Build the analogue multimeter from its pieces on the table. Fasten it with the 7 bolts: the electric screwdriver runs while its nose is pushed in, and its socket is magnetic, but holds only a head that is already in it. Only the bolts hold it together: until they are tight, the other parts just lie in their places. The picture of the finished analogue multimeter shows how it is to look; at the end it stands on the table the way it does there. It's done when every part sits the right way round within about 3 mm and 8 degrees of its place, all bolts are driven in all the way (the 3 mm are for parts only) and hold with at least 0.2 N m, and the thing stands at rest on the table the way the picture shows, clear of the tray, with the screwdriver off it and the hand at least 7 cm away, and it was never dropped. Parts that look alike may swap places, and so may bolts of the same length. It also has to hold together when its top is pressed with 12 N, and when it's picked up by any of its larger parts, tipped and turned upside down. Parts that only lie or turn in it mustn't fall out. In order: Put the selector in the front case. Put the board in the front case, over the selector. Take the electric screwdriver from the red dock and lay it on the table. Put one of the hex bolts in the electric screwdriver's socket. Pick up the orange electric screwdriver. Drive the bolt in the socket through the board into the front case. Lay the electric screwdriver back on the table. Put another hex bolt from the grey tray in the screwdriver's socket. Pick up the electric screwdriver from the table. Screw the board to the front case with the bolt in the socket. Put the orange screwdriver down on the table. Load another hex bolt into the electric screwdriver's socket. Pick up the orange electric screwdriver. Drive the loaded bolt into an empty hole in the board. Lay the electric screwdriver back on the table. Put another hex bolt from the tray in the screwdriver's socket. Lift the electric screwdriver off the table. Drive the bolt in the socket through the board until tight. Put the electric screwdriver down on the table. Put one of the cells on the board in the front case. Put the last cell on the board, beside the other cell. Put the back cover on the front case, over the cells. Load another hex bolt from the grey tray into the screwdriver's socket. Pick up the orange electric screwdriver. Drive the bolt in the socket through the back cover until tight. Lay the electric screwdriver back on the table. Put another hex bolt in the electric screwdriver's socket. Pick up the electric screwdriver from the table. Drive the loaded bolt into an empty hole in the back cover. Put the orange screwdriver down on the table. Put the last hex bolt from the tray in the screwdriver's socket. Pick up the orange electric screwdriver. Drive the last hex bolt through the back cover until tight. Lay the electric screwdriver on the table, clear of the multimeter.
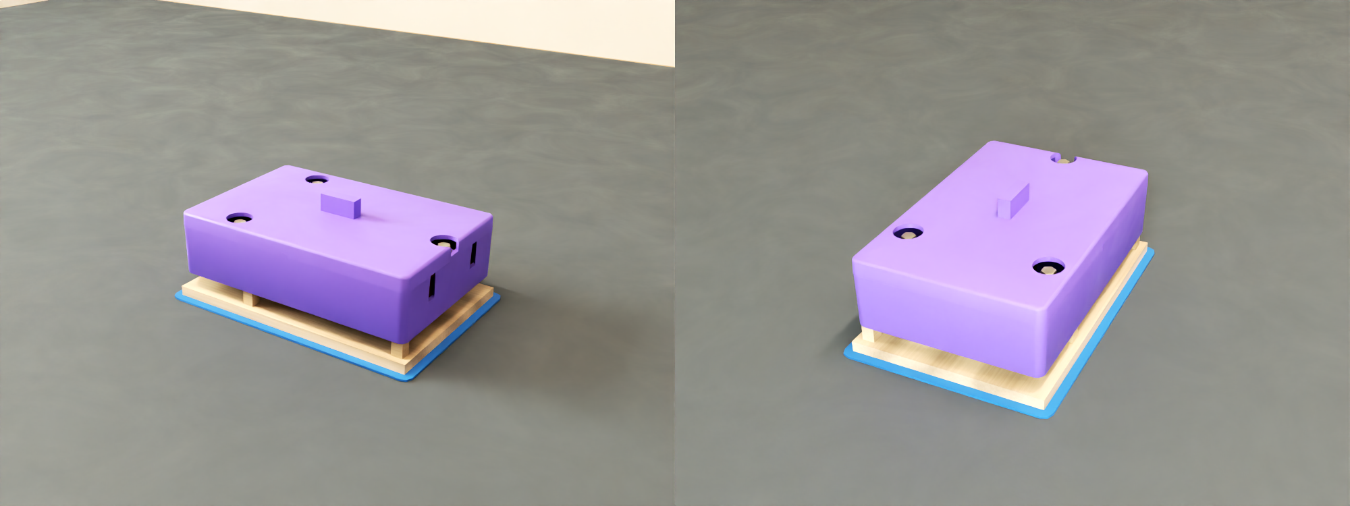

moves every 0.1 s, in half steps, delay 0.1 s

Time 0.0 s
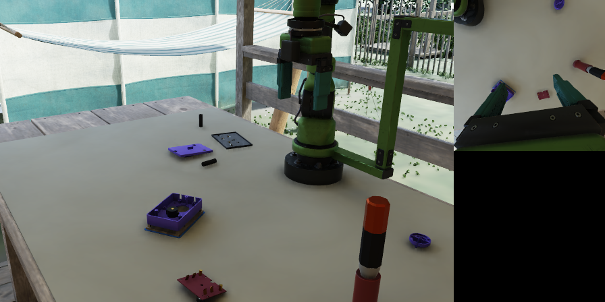C520 R535555482501600500555499416094e557502557

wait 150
R503504495501494504461
R510512490504482507500
R517528482509468512500
R524550479512458516500
R534566477512452518500
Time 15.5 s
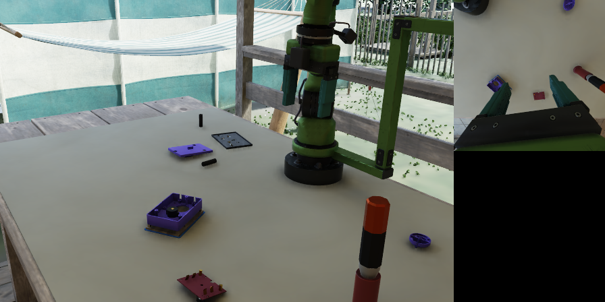C520 R537560480494600504568507427073e557503554

R540572475513448516500
R546574476513444514500
R550578477513444512500
R555578478512446508500
R561576481513446505500
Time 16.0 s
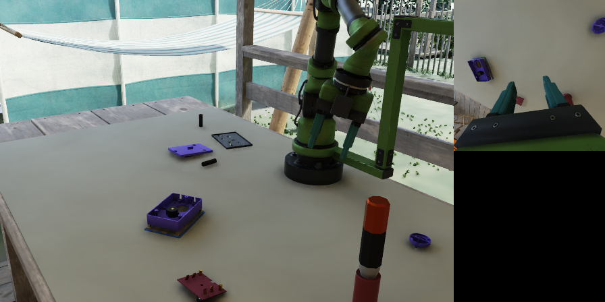C520 R549580474477597509592524470055e559505545

R566572484513446501500
R569570488512446498500e504518462
R570568491509446496500
R573566495509446494500
R580562500510446490500
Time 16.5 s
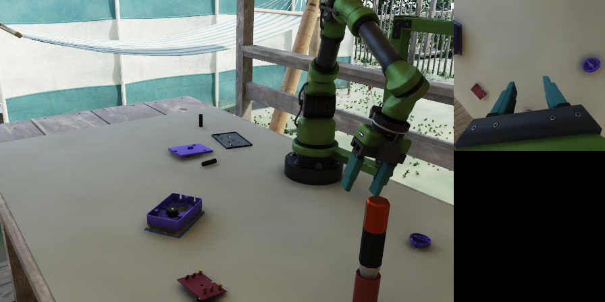C520 R567599470474596506595525521055e561510535

R582558501509446486500
R581554507506446482500
R583552515504446479500
R582548522503450477500
R578544520501454477500
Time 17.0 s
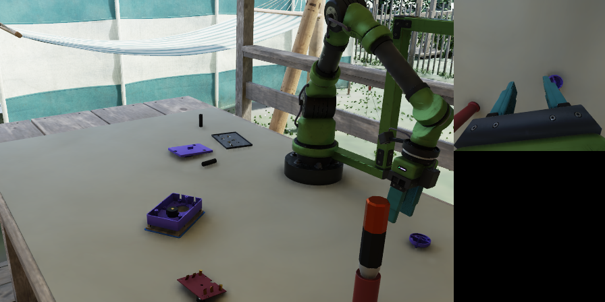C520 R589614473486599502574509567055e564515528

R565540517500462482500
R546534513501472484500
R528524508500482490500
hold
R502502502500498498500
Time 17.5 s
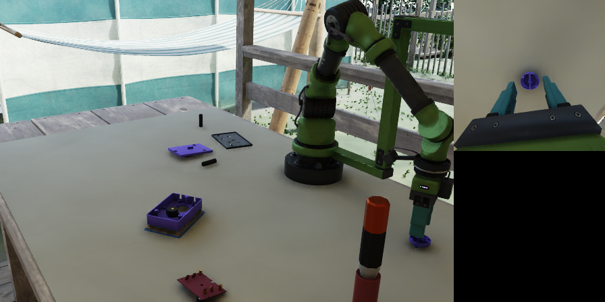C520 R602623476499600501554500584055e563518523

hold
hold
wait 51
R500496500502494500500
R503486504504480497500
R504476509503464495500
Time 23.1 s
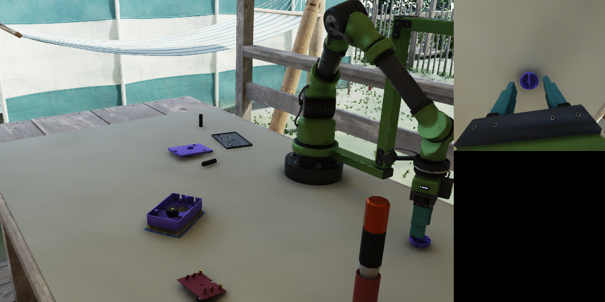C520 R601623476500600501552499585055e563518523

R502470512504452497500
R503470514504444499500
R502474512502438502500
R500478510501434506500
R500486508498434511500
